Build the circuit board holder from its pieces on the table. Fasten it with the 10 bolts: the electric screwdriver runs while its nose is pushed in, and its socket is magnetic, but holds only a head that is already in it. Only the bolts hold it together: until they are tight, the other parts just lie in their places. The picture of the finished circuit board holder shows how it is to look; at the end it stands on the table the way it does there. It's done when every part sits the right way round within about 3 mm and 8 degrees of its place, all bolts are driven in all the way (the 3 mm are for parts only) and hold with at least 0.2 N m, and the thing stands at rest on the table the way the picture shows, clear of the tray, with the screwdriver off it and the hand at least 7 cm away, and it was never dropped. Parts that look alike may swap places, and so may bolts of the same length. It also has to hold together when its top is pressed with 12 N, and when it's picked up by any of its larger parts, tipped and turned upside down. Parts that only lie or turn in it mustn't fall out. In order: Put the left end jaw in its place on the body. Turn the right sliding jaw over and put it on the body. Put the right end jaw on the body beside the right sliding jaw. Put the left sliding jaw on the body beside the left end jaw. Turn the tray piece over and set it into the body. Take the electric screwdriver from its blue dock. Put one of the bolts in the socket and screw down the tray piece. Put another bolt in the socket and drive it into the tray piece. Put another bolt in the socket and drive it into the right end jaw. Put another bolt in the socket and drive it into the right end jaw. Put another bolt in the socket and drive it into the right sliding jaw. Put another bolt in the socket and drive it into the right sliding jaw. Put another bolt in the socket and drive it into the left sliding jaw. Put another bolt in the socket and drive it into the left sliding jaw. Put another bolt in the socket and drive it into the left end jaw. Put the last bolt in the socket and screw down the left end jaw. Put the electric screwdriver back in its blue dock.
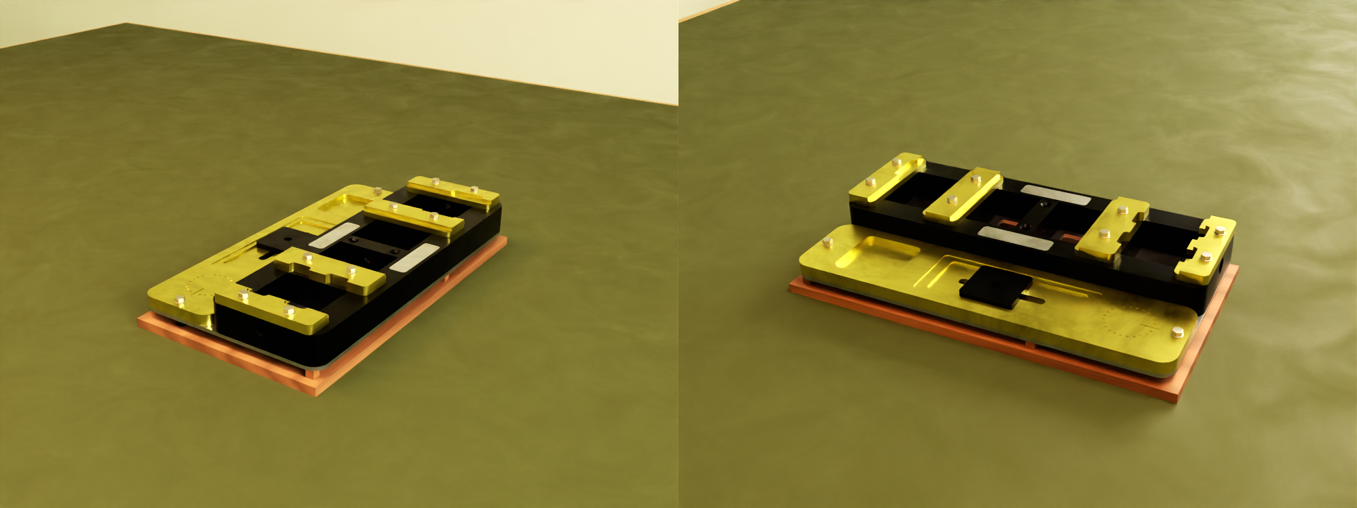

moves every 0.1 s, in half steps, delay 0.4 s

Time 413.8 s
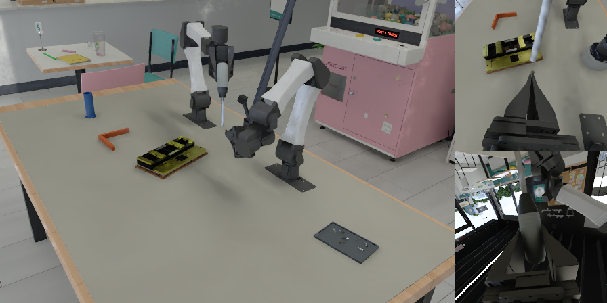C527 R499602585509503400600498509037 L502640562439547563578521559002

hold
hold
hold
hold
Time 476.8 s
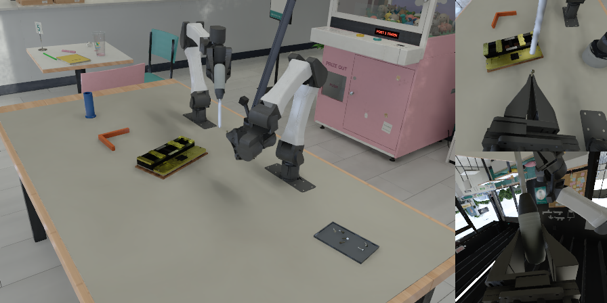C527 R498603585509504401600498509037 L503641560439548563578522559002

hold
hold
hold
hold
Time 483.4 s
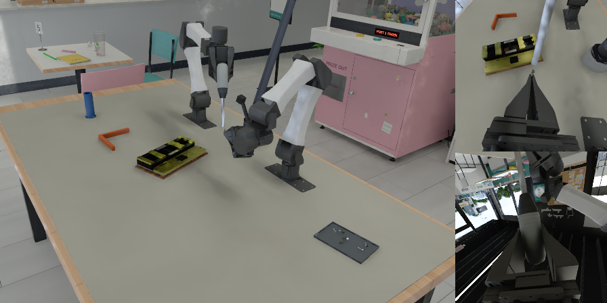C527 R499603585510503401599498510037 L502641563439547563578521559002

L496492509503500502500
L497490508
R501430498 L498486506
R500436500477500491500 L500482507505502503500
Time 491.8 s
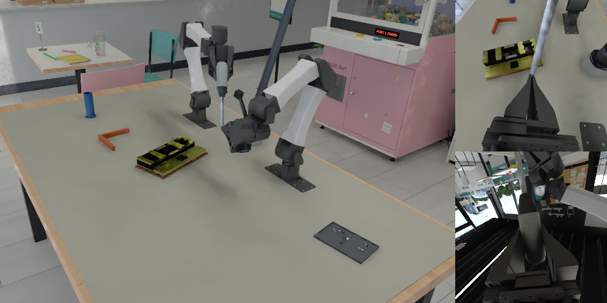C527 R499602585509502400600498509037 L500638566439547564578521559003

hold
hold
hold
hold
hold
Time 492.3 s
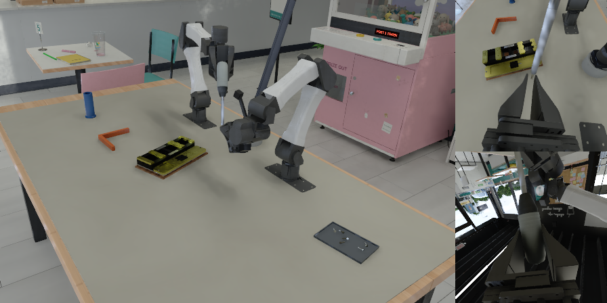C527 R499602586509502400600498509037 L500638566439547564578521559013

hold
hold
hold
hold
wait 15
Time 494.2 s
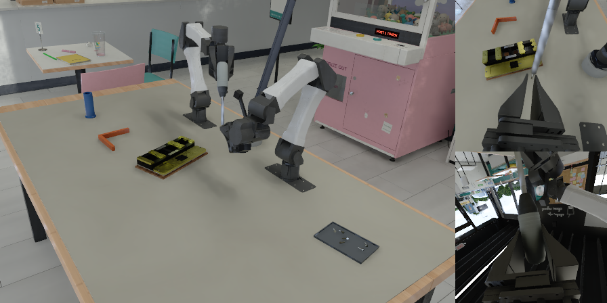C527 R499602586509502400600498509037 L500638566439547564578521559013

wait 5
L501496488
L509494474499498502500
L519498452498496499500
L531502436497494498512
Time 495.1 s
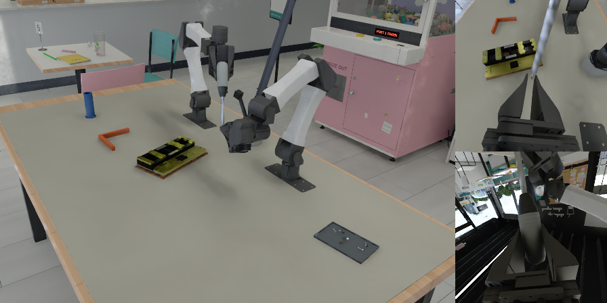C527 R499602586509502400600498509037 L500638566439547564578521559013

R491418506473500490500 L535510419493490493500
R476416510476502493500 L534520404486484488500
R454428516483506496500 L530532392482480480500
R429442521491512499500 L525542388480476476500
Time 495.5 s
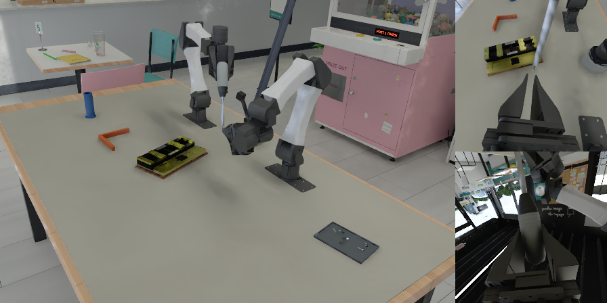C527 R499602586509502400600498509037 L503638558438548562577520561024

R413450526497514500500 L531546390482474473500
R405456533500516500500 L539546393482472473500
R407460544503516500500 L549544393484472471500
R415466550504516498500 L553542398484472471500
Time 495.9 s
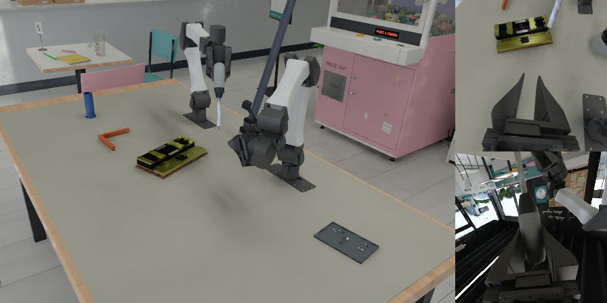C527 R492605588505510401600500506037 L509644539437561549571519568025

R426468553505514496500 L561540401485470470500
R436468553503514495500 L568540401488470469500
R449474545502512494500 L577536402489470470500
R463484535499508494500 L583534404489470470500
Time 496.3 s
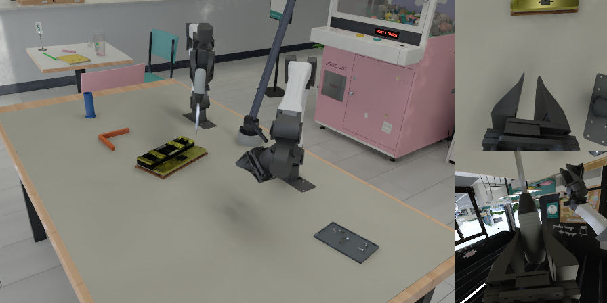C527 R475613596495530405600503496037 L517652520442575531561515578025

R474480519490506497500 L587532412491468471500
R482468502480504501500 L592532418492468470500
R488466489476504503500 L596532426494468471500
R490470483 L603530431495468469500
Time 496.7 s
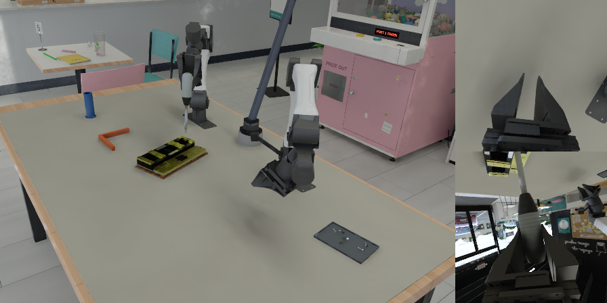C527 R465621608489548413599500488037 L530659504453587515548511587025

R489468480478502504500 L608528437496468470500
L610526441496468470500
L615524449498468472500
L621520458498468472500
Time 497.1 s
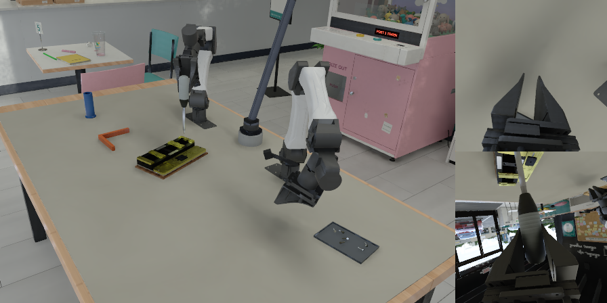C527 R463624610488549414599499485037 L547665490468595503531507595025

L614518468499472474500
L598516479499476480500
L578516487500480483500
L563514491499482487500
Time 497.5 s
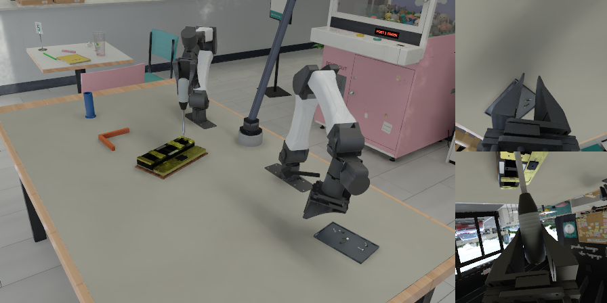C527 R463626611487550414599499484037 L568669482486599498513504599025

L543508491500488490500
hold
L512502494
hold
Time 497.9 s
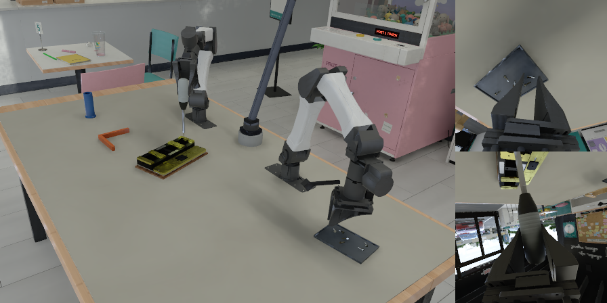C527 R463626611487550414599499484037 L582671480497600497501503600025

hold
hold
hold
hold
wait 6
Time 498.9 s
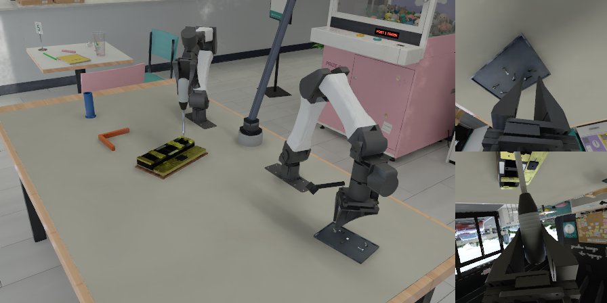C527 R462626611487550414599499484037 L584672480499600497499503600025

hold
hold
hold
hold
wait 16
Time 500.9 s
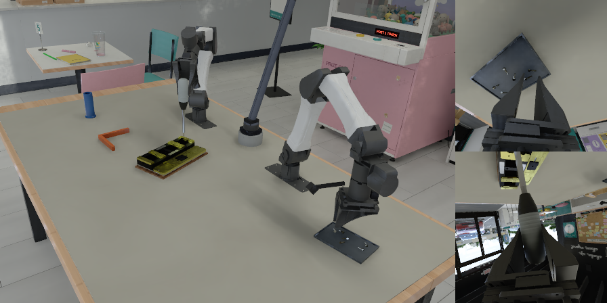C527 R462626611487550414599499484037 L584672479499600497499503600025

hold
hold
hold
hold
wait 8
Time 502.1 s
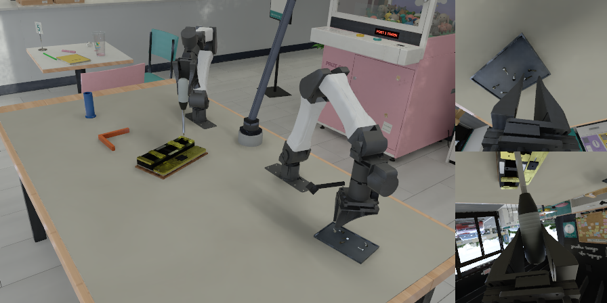C527 R462626611487550414599499484037 L584672479499600497499503600025

hold
hold
hold
hold
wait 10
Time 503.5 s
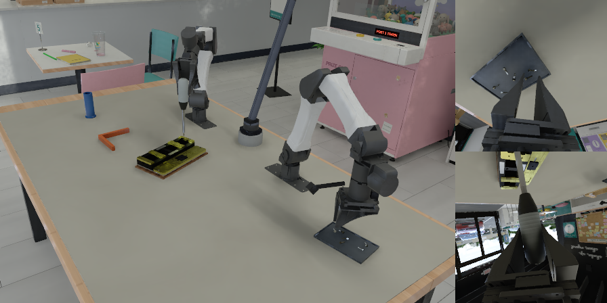C527 R462626611487550414599499484037 L584672479499600497499503600025

hold
hold
hold
hold
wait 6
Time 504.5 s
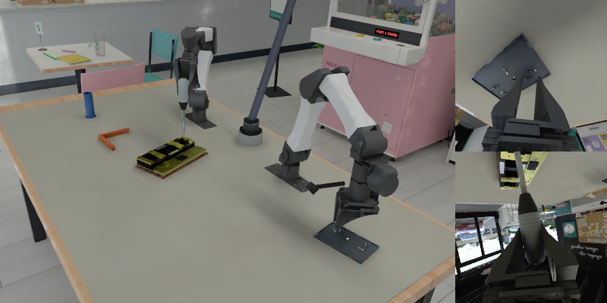C527 R462626611487550414599499484037 L584672479499600497499503600025

hold
hold
hold
hold
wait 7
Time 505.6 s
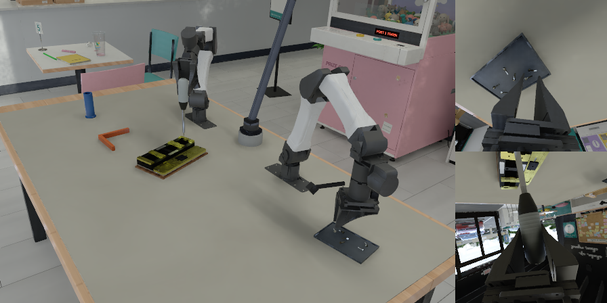C527 R462626611487550414599499484037 L584672479499600497499503600025

hold
hold
hold
hold
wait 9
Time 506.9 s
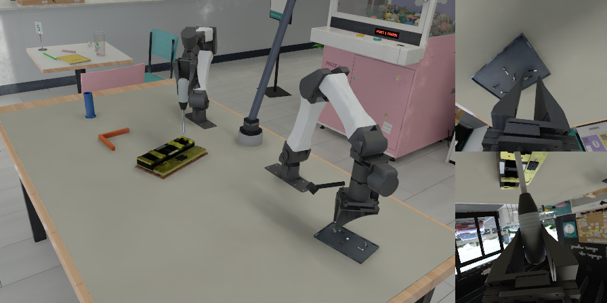C527 R462626611487550414599499484037 L584672479499600497499503600025

L506504495498498499504
R497448476477500505500 L504512498500496500500
R497452473478500504500 L500522500502494501500
R495456472480500503500 L497530505503494502497
R496458470 L497532508
R498458472480500503500 L498528506502496504500
R497454473 L499524502502496504507
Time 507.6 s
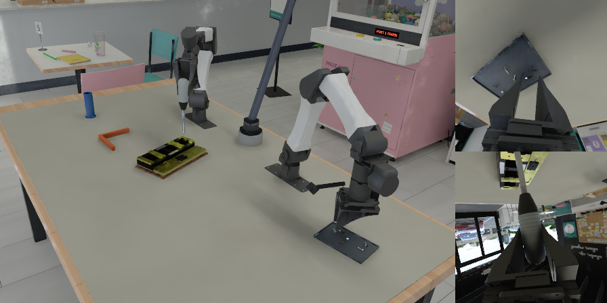C527 R463626611487550414599499484037 L585672479499600496498504600029

R497454473479500502500 L499522502
R497454473 L499522504502498501500
R497456473 L499520504
R499456474480500503500 L501520506504498501500
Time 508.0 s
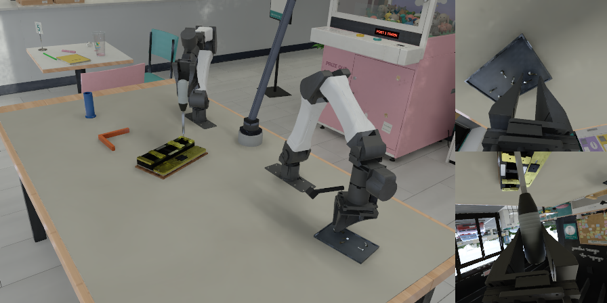C527 R462627610487551415599499484037 L584676479498600496496504600029

R499458474 L501518506
R496460475 L501518506504498501496
R497462473482500502500
R495462472
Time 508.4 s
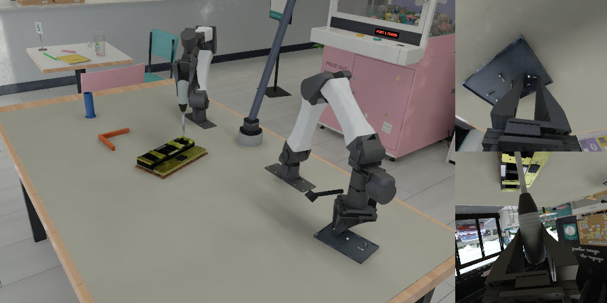C527 R462628610487552415599499484037 L584678479499600497496503600026

R497464473 L501518506504498501496
R496464478484500501500
L501518506504498501496
R496466478
hold
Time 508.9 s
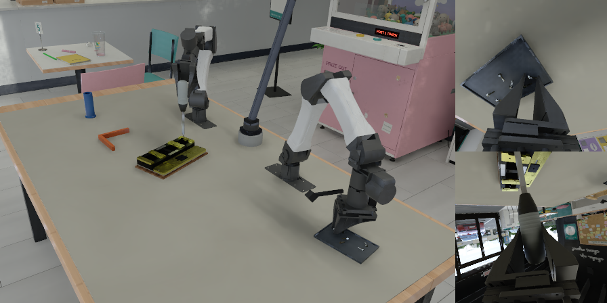C527 R462628609487551415599499484037 L584678480499600497496503600018

hold
L501518506504498501496
hold
hold
